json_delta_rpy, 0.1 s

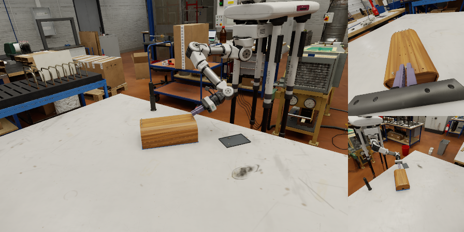R 766 139 140, 82 -36 -44, -40 -92 0, 6. Base. Camera 1449 1051 661, -47 -77 -42, -84 54 -5

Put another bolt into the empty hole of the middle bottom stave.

{"arm": {"position": {"x": 0.8, "y": 0.0, "z": -1.6}, "grip": 0.00}}
